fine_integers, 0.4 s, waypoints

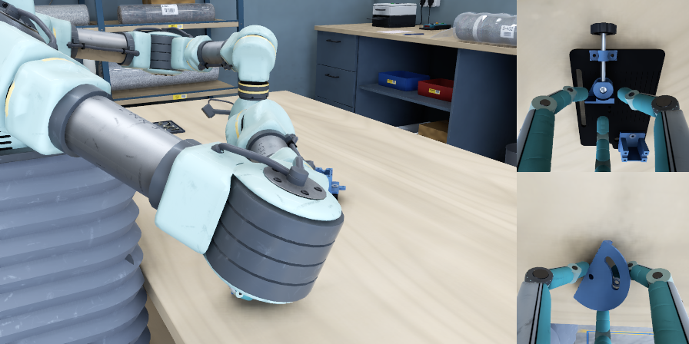R 349 -260 16, 0 0 -100, -44 -90 0, 32, tips 0 -28 144, 19 11 141, -19 11 142. L 482 44 86, -4 3 -100, 11 99 2, 48, tips 0 32 146, 28 -16 147, -28 -16 146. Base. Camera 47 -841 438, 43 84 -34, 89 -46 -1
34905,-26017,1626,-30564,7119,-13,3161,0,-2831,14351,1875,1067,14147,-1865,1075,14154,48184,4442,8579,-1751,-30932,-379,4759,0,3181,14647,2765,-1564,14665,-2754,-1590,14630,0,0,0

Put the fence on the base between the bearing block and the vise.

34888,-26005,1643,-30568,7125,-11,7153,0,-4235,14762,3957,2275,14766,-3971,2286,14775,48198,4436,8567,-1750,-30930,-382,4783,0,3208,14654,2770,-1580,14659,-2759,-1606,14624,3,-4,0
